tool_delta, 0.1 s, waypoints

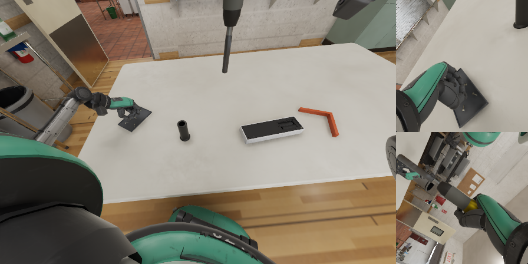R 14 -12 318, -57 10 81, -81 7 -58, 0, tips 37 65 102, 20 35 71, 5 34 70, -9 31 65, -22 30 62. L -333 467 434, 5 100 1, -68 4 -73, 0, tips 18 -39 106, 19 -52 108, 6 -44 70, -10 -40 62, -21 -40 57. Base. Head 20 46. Camera 498, -4 81 58, 100 5 0

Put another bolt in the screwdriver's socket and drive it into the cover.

R499500500500500500500t497505497i502508485m500511488r498511485l500509482 L546503475504519497500t500500500i500501499m500500501r500500500l500500500 B500500500 E499500
